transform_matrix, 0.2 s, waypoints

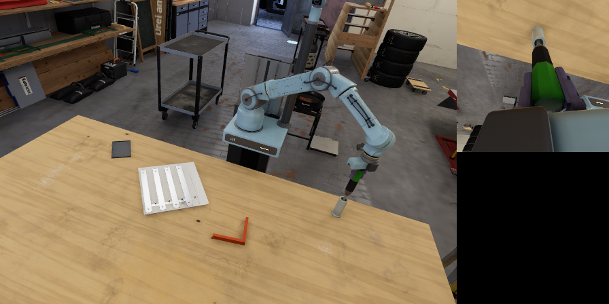R 360 567 999, -1 0 -100, 51 -86 0, 33. Base. Camera 1406 257 1691, -79 -20 -58, -33 93 12
matrix: 0.858 0.513 -0.006 0.360 0.513 -0.858 -0.001 0.567 -0.005 -0.002 -1.000 0.999; gripper: 0.033
base: 0.000 0.000 0.000

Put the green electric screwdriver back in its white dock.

matrix: 0.863 0.506 -0.002 0.360 0.506 -0.863 0.000 0.565 -0.001 -0.001 -1.000 0.979; gripper: 0.000
